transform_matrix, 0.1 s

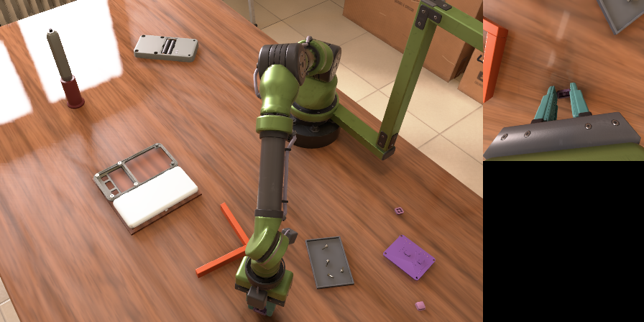R 414 326 16, 0 0 -100, -53 85 0, 27. Camera 687 625 912, -39 -52 -76, -80 59 0
matrix: -0.850 -0.527 0.002 0.414 -0.527 0.850 0.000 0.326 -0.002 -0.001 -1.000 0.016; gripper: 0.027

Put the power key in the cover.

matrix: -0.850 -0.526 0.002 0.415 -0.526 0.850 0.000 0.326 -0.002 -0.001 -1.000 0.025; gripper: 0.023
